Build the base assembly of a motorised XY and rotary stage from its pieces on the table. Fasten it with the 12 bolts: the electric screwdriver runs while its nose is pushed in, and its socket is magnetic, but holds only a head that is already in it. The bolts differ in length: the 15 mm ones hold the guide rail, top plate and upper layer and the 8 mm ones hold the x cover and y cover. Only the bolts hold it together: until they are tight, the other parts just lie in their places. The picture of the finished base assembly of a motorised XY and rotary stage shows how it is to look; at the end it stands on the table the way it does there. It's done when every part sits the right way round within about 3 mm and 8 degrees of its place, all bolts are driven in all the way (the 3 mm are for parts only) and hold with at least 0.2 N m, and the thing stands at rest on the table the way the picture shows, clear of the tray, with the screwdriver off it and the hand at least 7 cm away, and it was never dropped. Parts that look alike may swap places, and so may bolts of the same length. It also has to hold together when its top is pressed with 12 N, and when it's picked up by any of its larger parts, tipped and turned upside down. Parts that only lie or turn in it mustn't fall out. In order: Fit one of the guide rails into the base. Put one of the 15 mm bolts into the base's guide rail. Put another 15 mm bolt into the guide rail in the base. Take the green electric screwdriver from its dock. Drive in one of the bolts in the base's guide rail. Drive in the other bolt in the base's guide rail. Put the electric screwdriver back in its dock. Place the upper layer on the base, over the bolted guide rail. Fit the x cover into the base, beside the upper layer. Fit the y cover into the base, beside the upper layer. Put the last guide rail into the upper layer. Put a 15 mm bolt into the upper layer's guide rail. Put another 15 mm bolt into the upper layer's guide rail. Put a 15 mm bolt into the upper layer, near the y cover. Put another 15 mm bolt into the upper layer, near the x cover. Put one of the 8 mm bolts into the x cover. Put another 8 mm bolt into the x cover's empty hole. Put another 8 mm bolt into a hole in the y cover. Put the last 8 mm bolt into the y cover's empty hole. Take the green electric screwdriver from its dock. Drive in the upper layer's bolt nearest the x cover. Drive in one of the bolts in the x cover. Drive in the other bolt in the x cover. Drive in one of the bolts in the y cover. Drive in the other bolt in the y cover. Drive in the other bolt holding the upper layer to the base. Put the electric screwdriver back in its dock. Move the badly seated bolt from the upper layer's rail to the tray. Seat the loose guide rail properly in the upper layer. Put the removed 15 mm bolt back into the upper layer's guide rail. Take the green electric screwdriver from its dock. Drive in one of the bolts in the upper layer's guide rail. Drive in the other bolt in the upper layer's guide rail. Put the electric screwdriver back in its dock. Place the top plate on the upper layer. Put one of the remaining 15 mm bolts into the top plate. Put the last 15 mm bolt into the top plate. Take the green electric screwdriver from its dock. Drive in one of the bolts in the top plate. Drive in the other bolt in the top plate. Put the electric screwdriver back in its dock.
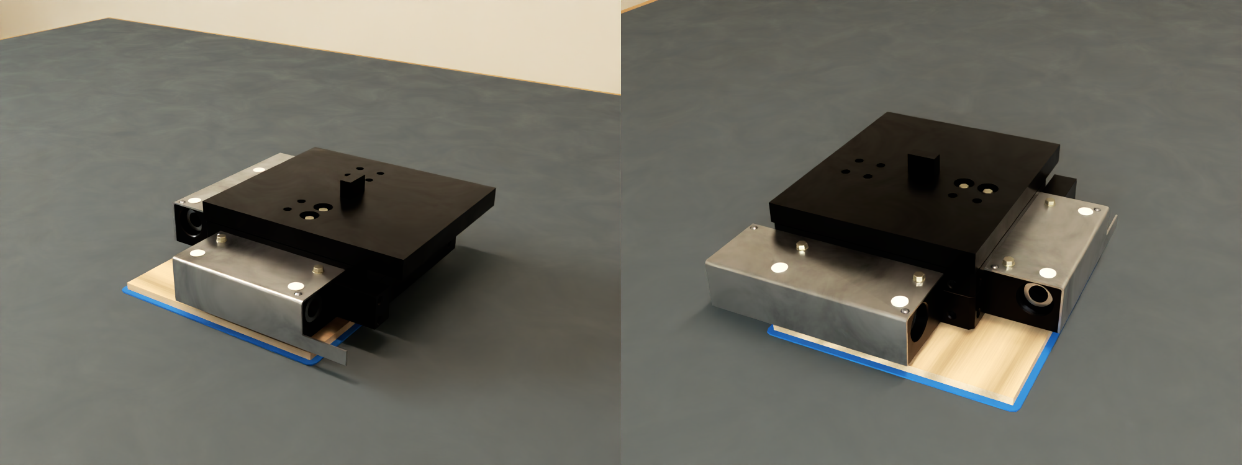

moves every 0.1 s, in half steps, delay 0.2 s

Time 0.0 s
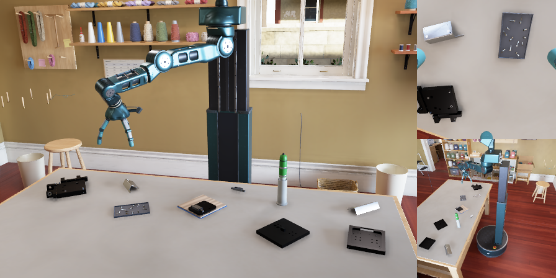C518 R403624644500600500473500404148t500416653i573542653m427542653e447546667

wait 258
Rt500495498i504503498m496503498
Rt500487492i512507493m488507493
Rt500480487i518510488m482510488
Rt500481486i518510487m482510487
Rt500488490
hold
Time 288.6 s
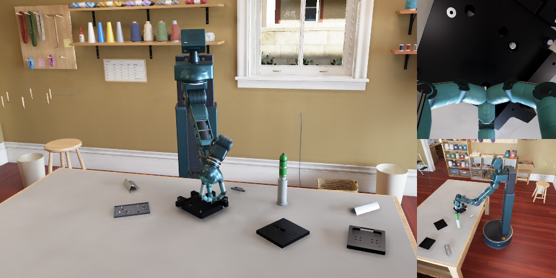C518 R499685618500600500574500568000t500491637i507504637m493504637e497659686

Ri498498498
Ri498498498
R500502500i498498498
R498506500i498498498
R498512500i498498498
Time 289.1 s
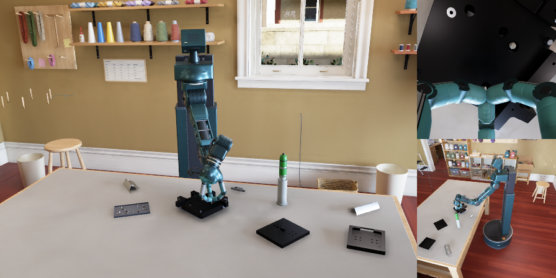C518 R499685618500600500574500568000t500491637i507504637m493504637e497659686

R498512500i498498498
R500510500i498498498
Ri498498498
Ri498498498
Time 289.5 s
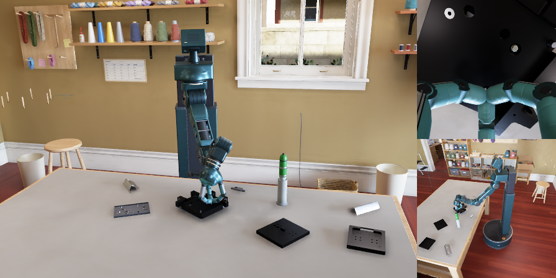C518 R499687618500600500574500568000t500491637i507504637m493504637e497660686

Ri498498498
Ri498498498
Ri498498498
R500498500i498498498
Ri498498498
R500498500i498498498
Ri498498498
Ri498498498
Ri498498498
Ri498498498
Ri498498498
R500504500i498498498
R500506500i498498498
R500506500i498498498
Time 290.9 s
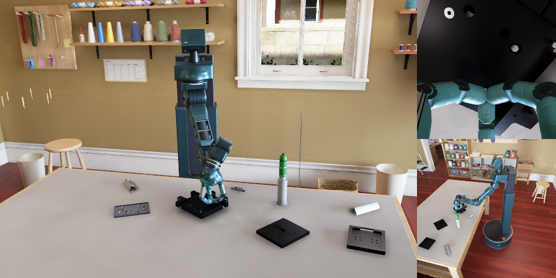C518 R499687618500600500574500568000t500491637i507504637m493504637e497660686

Rm501498499
hold
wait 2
R500504500
R500506500
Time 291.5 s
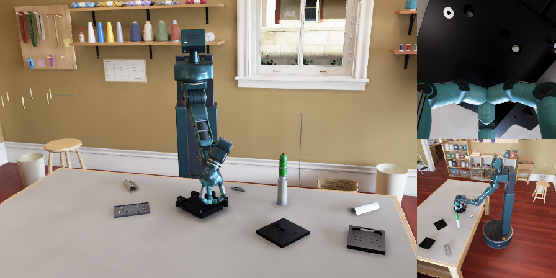C518 R499688618500600500574500568000t500491636i507504637m493504637e497660686

hold
Ri498498499
Ri498498499
Ri498498499
Ri498498498
Ri498498498
Ri498498499
Ri498498499
R500500500i498498499
R500496500i498498498
Ri498498498
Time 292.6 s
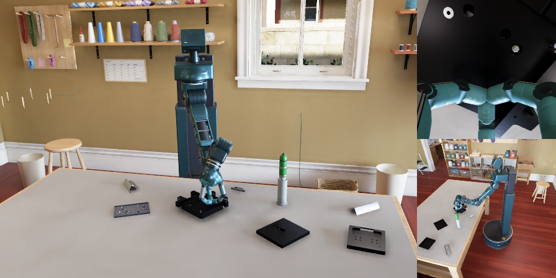C518 R499688618500600500574500568000t500491636i507504637m493504637e497660686

Ri498498498m502498499
R502498502m502498499
Rm502498499
Rm502498499
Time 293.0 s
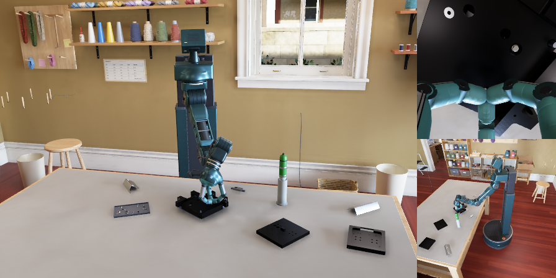C518 R499688618500600500574500568000t500491636i507504637m493504637e497660686

Rm501498499
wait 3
R500502500
R500506500
R500508500
hold
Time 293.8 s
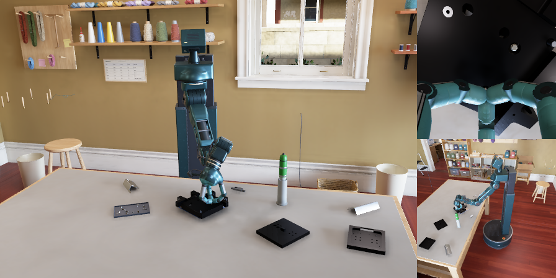C518 R499688618500600500574500568000t500491636i507504637m493504637e497660686

hold
hold
Ri498498499
Ri498498499
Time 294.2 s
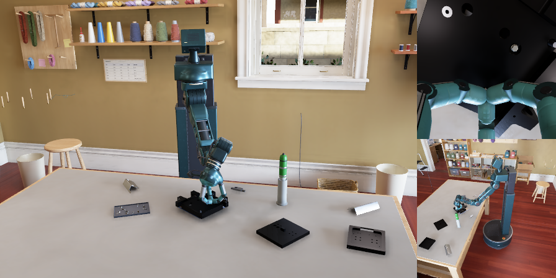C518 R499688618500600500574500568000t500491636i507504637m493504637e497660687

Ri498498499
R500500500i498498498
R502494500i498498498
R502488500i498498498
R500482500i498498498
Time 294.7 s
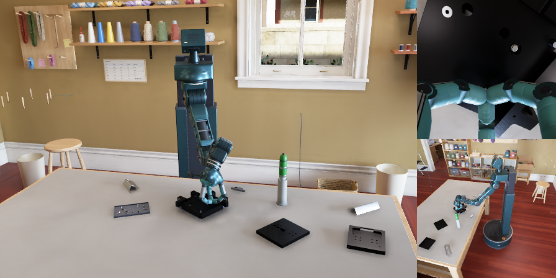C518 R499688618500600500574500568000t500491636i507504637m493504637e497660687

R500484500i498498498
Ri498498498
R500498500i498498498
Ri498498498
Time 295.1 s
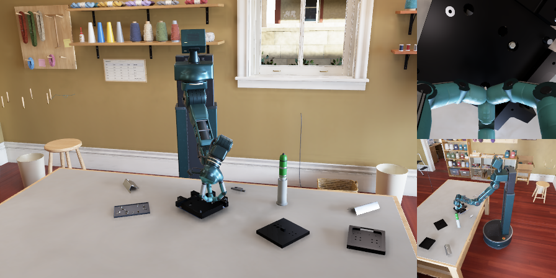C518 R499685618500600500574500568000t500491636i507504637m493504637e497659686

Ri498498498
Ri498498498
Ri498498498
Ri498498498
Ri498498498
Ri498498498
Ri498498498
Ri498498498
Ri498498498
Ri498498498
R500504500i498498498
R500510500i498498498
R500514500i498498498
R500514500i498498498
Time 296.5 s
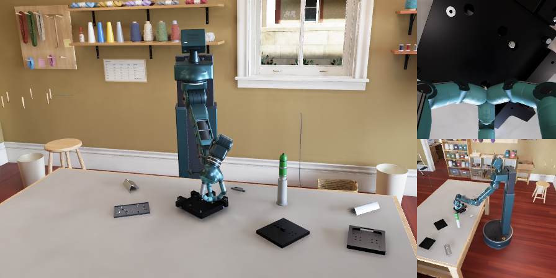C518 R499685618500600500574500568000t500491636i507504637m493504637e497659686

R500510500i498498498
Ri498498498
Ri498498498
Ri498498498
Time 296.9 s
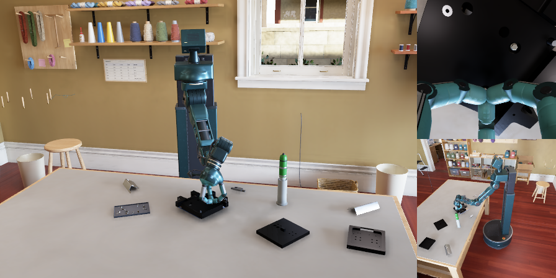C518 R499688618500600500574500568000t500491636i507504637m493504637e497660686

Ri498498498
Ri498498498
R500498500i498498498
R500496500i498498498
Ri498498498
Ri498498498
Ri498498498
Ri498498498
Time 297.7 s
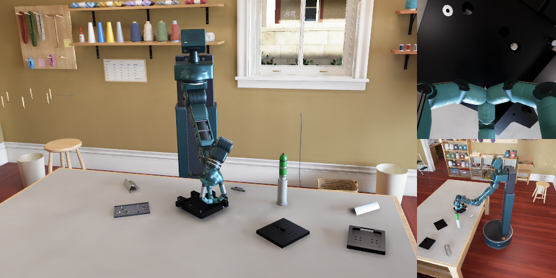C518 R499687618500600500574500568000t500491636i507504637m493504637e497660686

Ri498498498
Ri498498498
R500504500i498498498
R500508500i498498498
Ri498498498
Ri498498499
Ri498498499
Ri498498498
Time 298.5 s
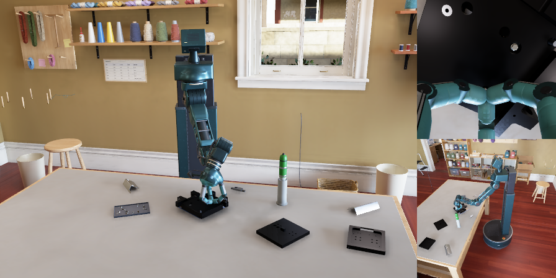C518 R499688618500600500574500568000t500491636i507504637m493504637e497660687

Ri498498498
R500504500i498498498
R500506500i498498499
Ri498498499
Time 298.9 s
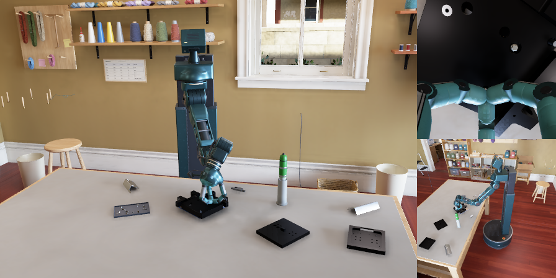C518 R499688618500600500574500568000t500491636i507504637m493504637e497660687

Ri498498499
R500508500i498498498
Ri498498498
Ri498498498
